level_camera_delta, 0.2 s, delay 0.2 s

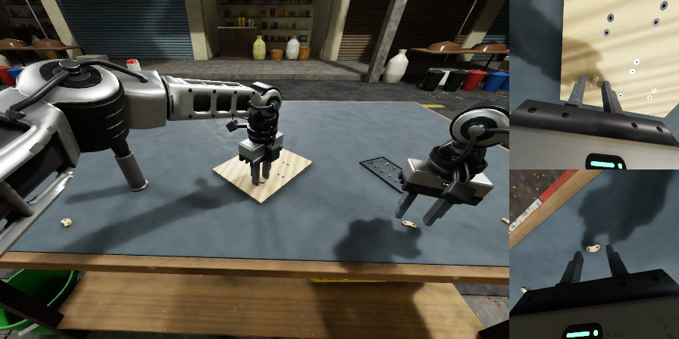R 341 327 268, 0 100 0, -93 0 37, 42. L 17 336 406, 0 100 0, 69 0 72, 30. Base. Camera 358, 0 61 80, 100 0 0

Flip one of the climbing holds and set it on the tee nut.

L500505500 B500500500
